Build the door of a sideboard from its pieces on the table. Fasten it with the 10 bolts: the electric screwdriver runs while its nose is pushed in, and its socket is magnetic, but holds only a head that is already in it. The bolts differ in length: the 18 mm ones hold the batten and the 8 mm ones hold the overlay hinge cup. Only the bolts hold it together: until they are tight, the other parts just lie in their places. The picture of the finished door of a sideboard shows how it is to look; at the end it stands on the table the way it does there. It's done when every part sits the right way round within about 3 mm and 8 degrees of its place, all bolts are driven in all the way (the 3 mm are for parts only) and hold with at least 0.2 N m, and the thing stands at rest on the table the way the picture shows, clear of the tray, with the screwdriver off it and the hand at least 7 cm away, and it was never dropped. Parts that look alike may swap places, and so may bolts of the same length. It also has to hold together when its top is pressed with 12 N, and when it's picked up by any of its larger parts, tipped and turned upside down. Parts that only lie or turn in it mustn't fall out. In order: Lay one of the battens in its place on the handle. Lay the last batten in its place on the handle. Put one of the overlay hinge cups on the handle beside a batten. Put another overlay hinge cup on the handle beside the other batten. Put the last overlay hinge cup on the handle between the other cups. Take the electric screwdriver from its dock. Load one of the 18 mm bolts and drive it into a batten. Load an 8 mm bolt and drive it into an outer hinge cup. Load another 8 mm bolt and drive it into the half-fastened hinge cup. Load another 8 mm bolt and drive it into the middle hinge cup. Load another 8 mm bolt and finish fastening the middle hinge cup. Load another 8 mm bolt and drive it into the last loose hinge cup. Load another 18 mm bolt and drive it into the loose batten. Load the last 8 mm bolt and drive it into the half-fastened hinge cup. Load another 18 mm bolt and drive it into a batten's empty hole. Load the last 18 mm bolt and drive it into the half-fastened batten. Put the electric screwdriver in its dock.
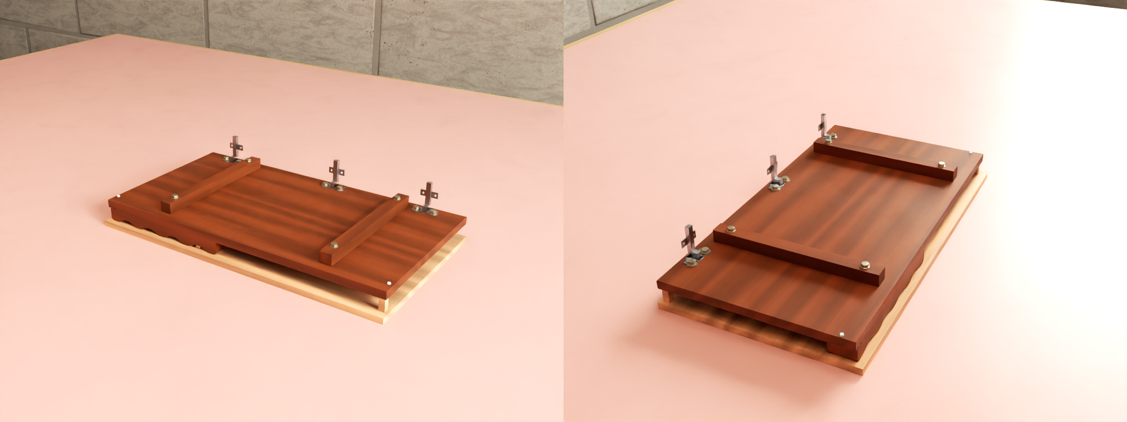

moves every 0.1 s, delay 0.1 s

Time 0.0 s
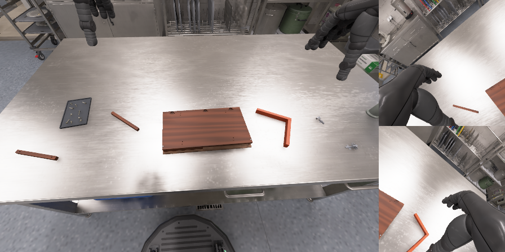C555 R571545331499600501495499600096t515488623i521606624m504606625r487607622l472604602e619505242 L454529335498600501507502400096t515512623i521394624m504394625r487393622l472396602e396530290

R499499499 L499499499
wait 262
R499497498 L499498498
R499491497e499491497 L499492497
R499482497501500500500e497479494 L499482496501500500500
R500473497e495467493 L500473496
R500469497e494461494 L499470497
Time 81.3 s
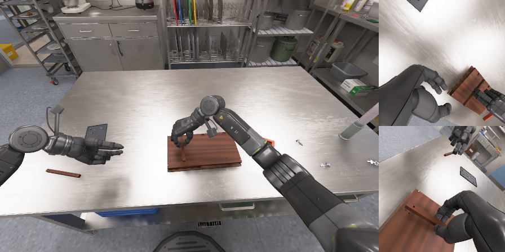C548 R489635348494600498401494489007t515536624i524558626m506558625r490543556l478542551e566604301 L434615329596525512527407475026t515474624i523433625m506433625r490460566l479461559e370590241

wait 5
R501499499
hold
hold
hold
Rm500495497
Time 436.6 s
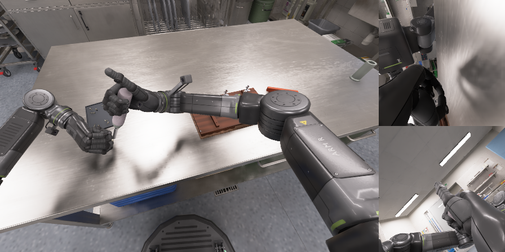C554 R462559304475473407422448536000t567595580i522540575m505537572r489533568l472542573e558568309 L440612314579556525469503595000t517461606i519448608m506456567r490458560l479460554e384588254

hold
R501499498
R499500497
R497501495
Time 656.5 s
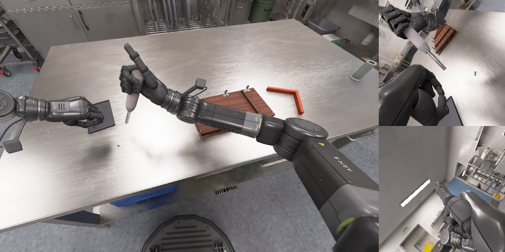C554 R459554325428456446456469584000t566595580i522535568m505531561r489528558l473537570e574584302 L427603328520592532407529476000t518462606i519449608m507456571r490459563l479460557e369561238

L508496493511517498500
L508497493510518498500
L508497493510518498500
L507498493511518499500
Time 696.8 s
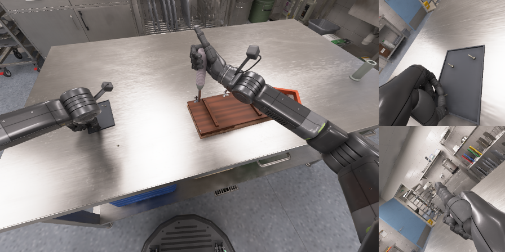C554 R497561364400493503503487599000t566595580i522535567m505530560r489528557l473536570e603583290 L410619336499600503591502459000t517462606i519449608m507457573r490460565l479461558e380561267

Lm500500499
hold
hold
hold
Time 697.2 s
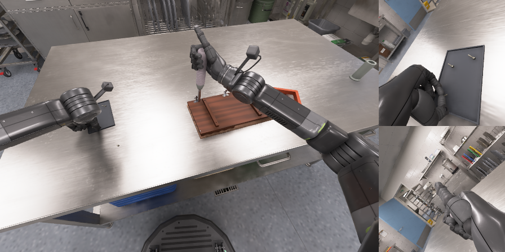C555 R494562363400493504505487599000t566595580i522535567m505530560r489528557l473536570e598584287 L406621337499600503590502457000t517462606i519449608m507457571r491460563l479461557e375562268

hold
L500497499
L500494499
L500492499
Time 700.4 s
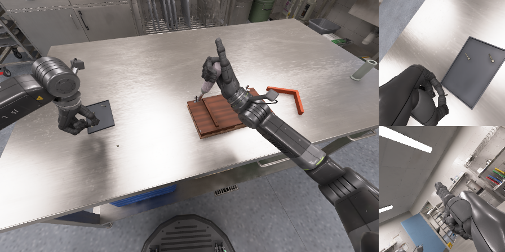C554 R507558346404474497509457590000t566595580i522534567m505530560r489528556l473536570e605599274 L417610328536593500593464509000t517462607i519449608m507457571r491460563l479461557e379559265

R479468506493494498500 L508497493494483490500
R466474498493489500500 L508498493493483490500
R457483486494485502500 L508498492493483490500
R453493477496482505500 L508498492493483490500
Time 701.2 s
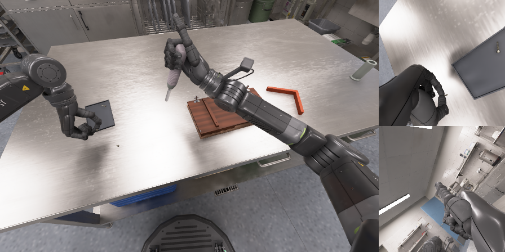C554 R481545338411467470480469593000t566595580i522534567m505530560r489528556l473536570e593588292 L425609322559581507565448556000t517462607i519449608m507457571r491460563l479461557e379562264

R456501476498483506500 L509499493491484491500
R463502479499485505500 L509500493491484492500
R472508483499489503500 L508500493490483492500
R481515488499492502500 L508500493489484492500
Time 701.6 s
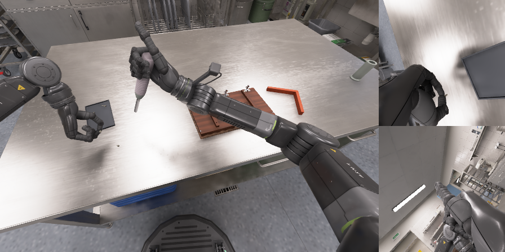C554 R464545328423458451461469587000t566595580i522534567m505530560r489528556l473536570e579585299 L429608320566574511544450575000t517462607i519449608m507457571r491460563l479461557e379564263

R490519493 L508500494489484491500t501500499
R497517497e492509496 L509500495489485492500
R500513498501500500500 L508501495489484492500
R501508498 L508502494489485492500t500499500
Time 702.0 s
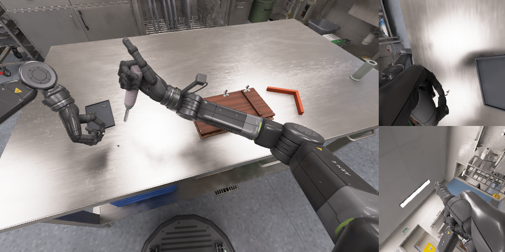C554 R459553325428456447456470584000t566595580i522534567m505530560r489528556l473536570e573589299 L433609317571568516518460590000t518462606i519449608m507457571r491460563l479461557e378566261

L508503494488485491500
L508503495487486492500
L508503496487486492500
L508504495488487492500
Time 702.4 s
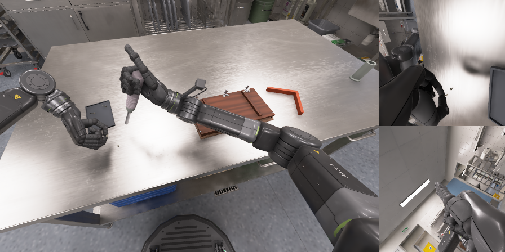C554 R459555325428456446456469584000t566595580i522534567m505530560r489528556l473536570e573589299 L436610316575564520497473596000t518462606i519449608m507457571r491460563l479461557e378568259

L507504496489488492500
L505503496489489493500
L505502497490491494500
L504502497492493495500e499501498
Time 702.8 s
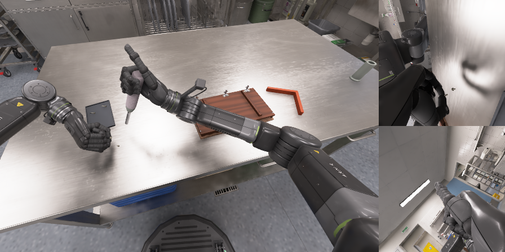C554 R459555325428456446456469584000t566595580i522534567m505530560r489528556l473536570e573589299 L439611315577559523479490597000t518462606i519449608m507457571r491460563l479461557e378571257

L504502498494494496500
L503502498495495497500
R501498499 L503501498497497498500
L502500498498498499500
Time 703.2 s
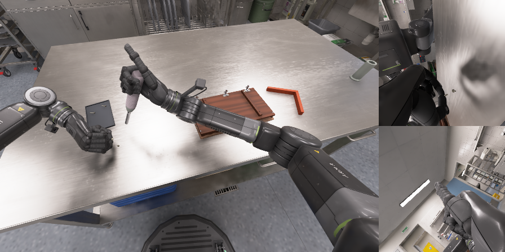C554 R459555325428456446456469584000t566595580i522534567m505530560r489528556l473536570e573589299 L440612314579557524470501595000t518462606i519449608m507457571r491460563l479461557e377571256

hold
hold
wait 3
Lt500498499i501503498m500500499r499499499
Lm500500498r499499498l500499498
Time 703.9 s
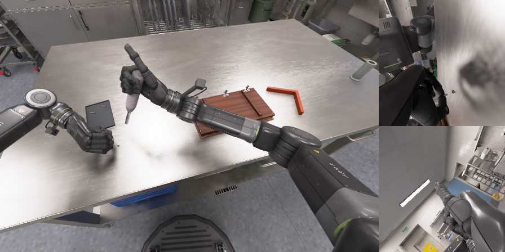C554 R459555325428456446456469584000t566595580i522534567m505530560r489528556l473536570e573589299 L440612314579556525468503595000t518462606i519449608m507457571r491460563l479461557e377571256

hold
Lm500500498r500500498
Ll500500499
Lm500499498
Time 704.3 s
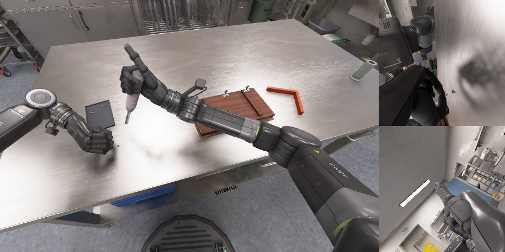C554 R459555325428456446456469584000t566595580i522534567m505530560r489528556l473536570e573589299 L440612314579556525468503595000t518462606i520449608m507457569r490459561l478460555e377571256

Lr500499499
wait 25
R501498495502499500500
R500497489503498501500
R499496480505496501500
R498496471507494501500
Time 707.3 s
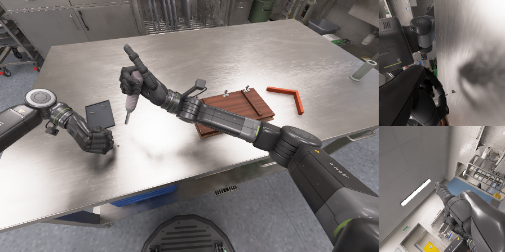C554 R459555323429457445455468583000t566595580i522534567m505530560r489528556l473536570e573589299 L440612314579556525468503595000t518462606i520449608m507456567r490458560l478460555e377571256

R498497466508493501500
R497499466508494502500
R496502470508494502500
R495504476506495501500
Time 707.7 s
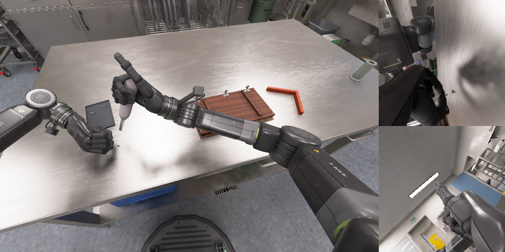C554 R458554312434461436449460576000t566595580i522534567m505530560r489528556l473536570e573589299 L440612314579556525468503595000t518462606i520449608m507456567r490458560l478460555e377572256

R496503482505497501500
R497502487503498501500
R499501492
R500500496501499500500
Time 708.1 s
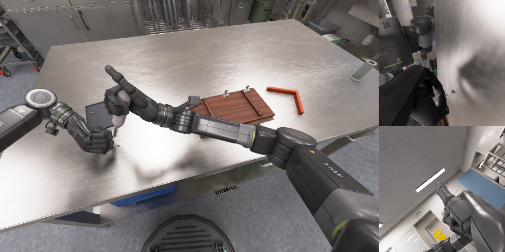C554 R456556304438464430447455571000t566595580i522534567m505530560r489528556l473536570e571590299 L440612314579556525468503595000t518462606i520449608m507456567r490458560l478460555e377572256

hold
L501498499
hold
hold
hold
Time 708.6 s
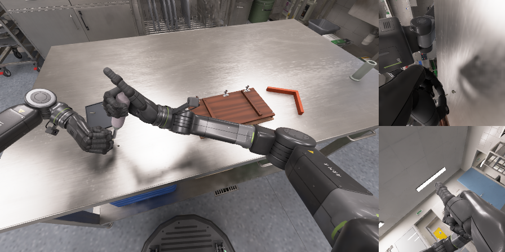C554 R456557303439464430446454571000t566595580i522534567m505530560r489528556l473536570e571590299 L441612314579556525468503595000t518462606i520449608m507456567r490458560l478460555e377571256

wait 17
R500500497
R499502495
R498503495501500500500
R498502497
R499501499
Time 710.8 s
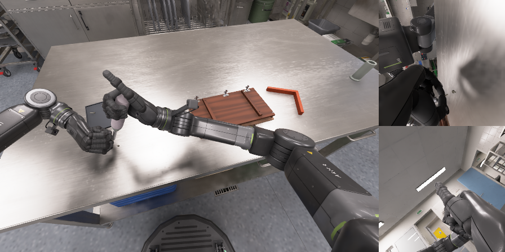C554 R455558302439464430446454571000t566595580i522534567m505530560r489528556l473536570e570591298 L441612314579556525468503595000t518462606i520449608m507456567r490458560l478460555e377571256

R500501499
hold
R500499499
hold
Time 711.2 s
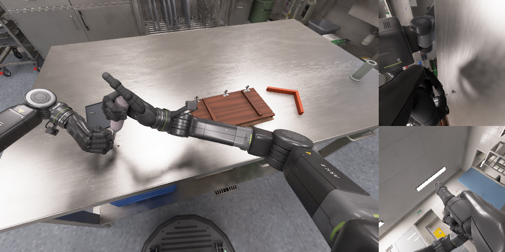C554 R455559302439464430446454571000t566595580i522534567m505530560r489528556l473536570e570591298 L441612314579556525468503595000t518462606i520449608m507456567r490458560l478460555e377571256

R500498500
hold
R500498500
R500498500
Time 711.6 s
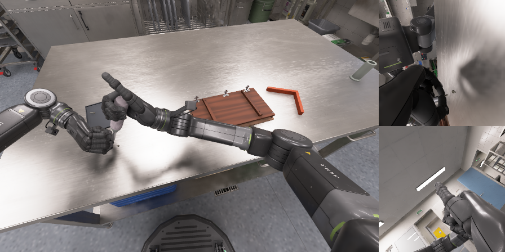C554 R454559302439464430446454571000t566595580i522534567m505530560r489528556l473536570e569591298 L441612314579556525468503595000t518462606i520449608m507456567r490458560l478460555e377571256

R500498500
R499498502500500500500
R498497503500499499500
R497497504499499498500
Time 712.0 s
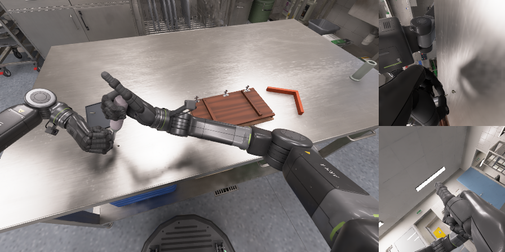C554 R454559303439464430446455571000t566595580i522535567m505530560r489528556l473536570e569591299 L440612314579556525468503595000t518462606i520450608m507456567r490458560l478460555e377571256

R497496504499499497500
R496496505498499497500
R496496505498498497500
R497497504498499498500
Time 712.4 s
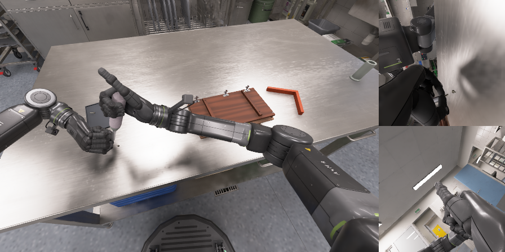C554 R452558305438464430443460571000t566595580i522535567m505530560r489528556l473536570e568588300 L441612314579556525468503595000t518463606i520450608m507456567r490458560l478460555e377571256

R499497502499499499500
R500497500
R501496499
R502496499
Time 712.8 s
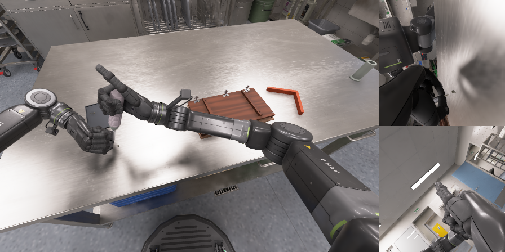C554 R451558307439463430441463572000t566595580i522535567m505530560r489528556l473536570e567587301 L441612314579556525468503595000t518462606i520450608m507456567r490458560l478460555e377571256

R503494499 Lt501497499
R503493499
R504491499
R505489500
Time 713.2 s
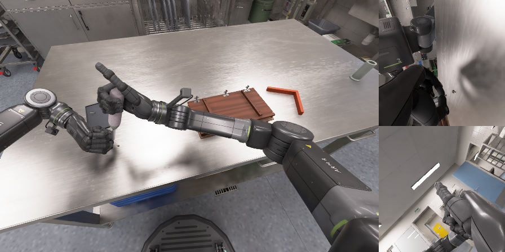C554 R451556307439463430441463572000t566595580i522534567m505530560r489528556l473536570e568586301 L441612314579556525468503595000t518462606i520449608m507456567r490458560l478460555e377571256

R506487501
R508487504
R509489507 Lt500498499
R511492511 L501499499
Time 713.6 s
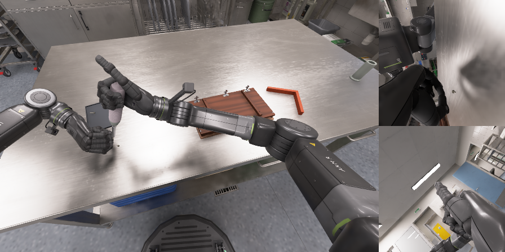C554 R453553308439463430441463571000t566595580i522534567m505530560r489528556l473536570e570584302 L440612314579556525468503595000t518461606i520451607m507456567r490458560l478460555e377571256

R513497514502501501500
R515503516503501502500
R515509515504502503500
R513511512505502504500
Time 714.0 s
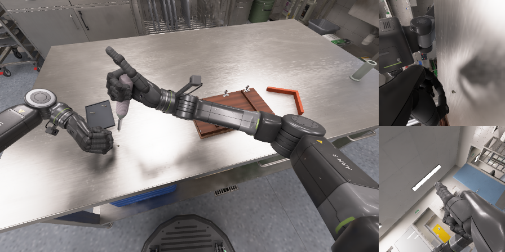C554 R458552313438464430442461571000t566595580i522534567m505530560r489528556l473536570e572582303 L441612314579556525468503595000t518461606i520451607m507456567r490458560l478460555e377572256

R511510509505502504500
R508506506503501503500
R506504503502500502500
hold
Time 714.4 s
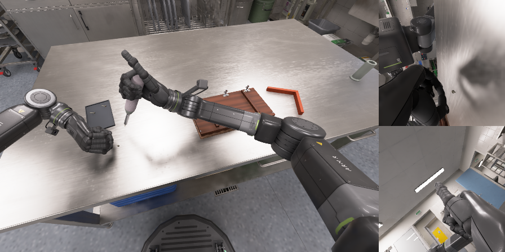C554 R462556318438464430446455571000t566595580i522534567m505530560r489528556l473536570e573584302 L440612314579556525468503595000t518461606i520451607m507456567r490458560l478460555e377571255

hold
hold
hold
hold
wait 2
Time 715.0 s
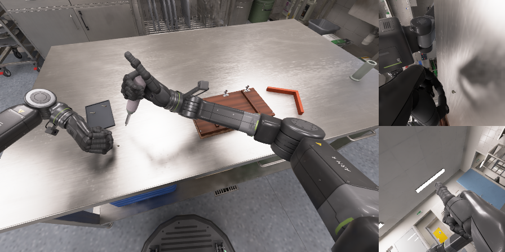C554 R462557318439464429446454570000t566595580i522534567m505530560r489528556l473536570e573584302 L440612314579556525468503595000t518461606i520451607m507456567r490458560l478460555e377571255

hold
hold
hold
hold
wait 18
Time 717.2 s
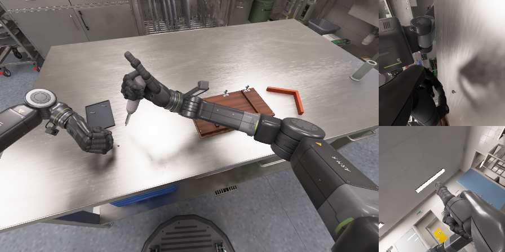C554 R462557318439464429446454570000t566595580i522534567m505530560r489528556l473536570e573584302 L440612314579556525468503595000t518461606i520451607m507456567r490458560l478460555e377571255

hold
hold
hold
hold
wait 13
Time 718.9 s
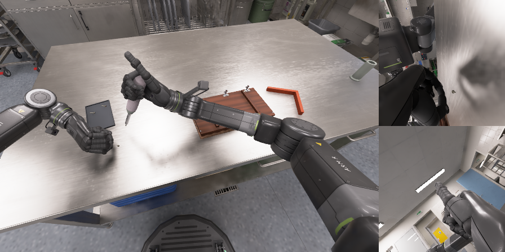C554 R462557318439464429446454570000t566595580i522534567m505530560r489528556l473536570e573584302 L440612314579556525468503595000t518461606i520451607m507456567r490458560l478460555e377571255

hold
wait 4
R501498499
R501493499 L504495502501500499500t499499500i499499500m500501501r500501501l501500500
R502486500501501500500 L507491504503499497500t499502500i499494501m500501504r500501503l501500502
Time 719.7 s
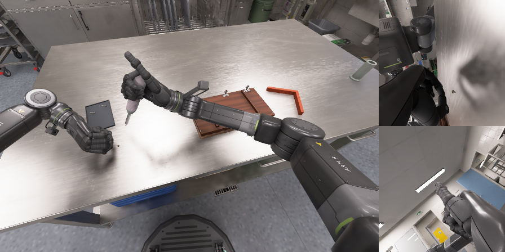C554 R462556318439464429446454570000t566595580i522534567m505530560r489528556l473536570e573584302 L441612314579556525468502595000t518461606i520450607m507456567r490458560l478460555e377572256

R507481505500504499500 L512483508505498494500t499505501i498490501m500500506r500502504l500500502
R512480512499507496500 L516477510507497492500m500500505
R520483522498511494500 L523469514509497489500r500501503l500500502
R526485529498515492500 L527463518511496487500i500498500m499500502r500500502
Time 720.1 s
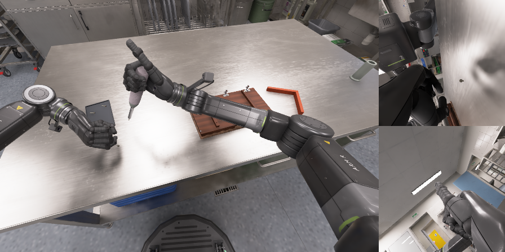C555 R466554320432465435450457575000t566595580i522534567m505530560r489528556l473536570e577585298 L447609316583548529468498595001t517465607i518441608m507456573r490460564l478460557e377575256

R530489533497517491500 L529460521512495486500
R532488534497518490500 L528459524512494486500l500500501
R533489533497518490500 L527459525512492485500
R534488533496518490500 L525458525513491485500
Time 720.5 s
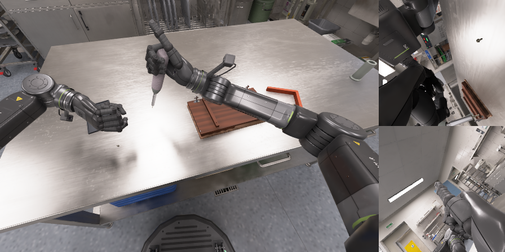C554 R477546337415473455464467588000t566595580i522534566m505530560r489528556l473536570e592575299 L458588328587523544457490590003t517466607i518440608m506456574r490460566l478460559e380573260

R536488532496518490500 L524458526513490486500l501501501
R538486532496518490500 L523458528513489487500
R538487530496518491500i500501495 L522458528512488488500
R536489528495517491500 L521458529512487489500
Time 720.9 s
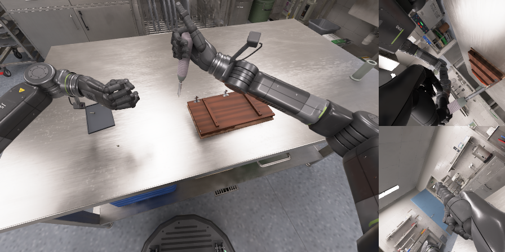C554 R489543350405482476481475595000t566595580i522534566m505530560r489528556l473536570e601571296 L466573339583502556444485582003t517466607i518440608m506456574r490460566l479461559e382575263

R534491525495516491500 L518459531512485491500
R531492522496515492500 L516461533511484492500
R525502517497512494500 L514463533509483494500
R516514511498508496500 L512466533508482496500
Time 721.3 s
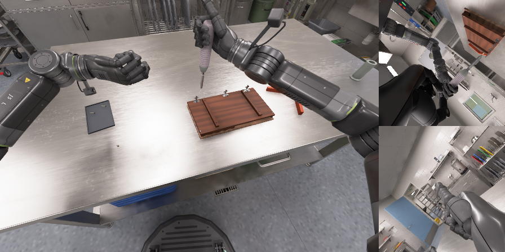C554 R501541361400491498499483599000t566595580i522534566m505530560r489528556l473536570e608566292 L472557352569483570428481566003t517466607i518440608m506456574r490460566l479461559e387576269

R508522505 L509473533507481499500
R504521501 L507478533506480502500
R501515498 L504487530504480505500
R500509497 L502494527502481508500
